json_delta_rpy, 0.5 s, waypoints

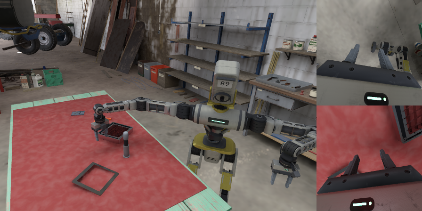R 225 -733 116, -1 1 -100, -91 40 1, 60. L 300 340 132, 0 0 -100, 0 -100 0, 56. Base. Camera 1256 -15 894, -87 -27 -40, -31 95 3

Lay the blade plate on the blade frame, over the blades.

{"right": {"position": {"x": 85.5, "y": 27.7, "z": -0.2}, "rotation": {"roll": 0.0, "pitch": -0.3, "yaw": 29.8}}, "left": {"position": {"x": -0.2, "y": 0.1, "z": 0.0}}, "base": {"forward": -0.1, "left": -0.1, "turn_left": 0.0}}
